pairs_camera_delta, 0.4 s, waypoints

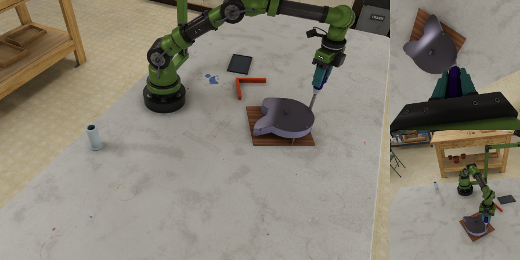R 419 -165 1047, -1 71 70, 75 -46 47, 28. Camera 811, 1 -71 -70

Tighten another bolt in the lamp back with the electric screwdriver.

position x=+0 y=+4 z=+4 rotation rx=+0.0 ry=-0.1 rz=+0.1 grip=-28
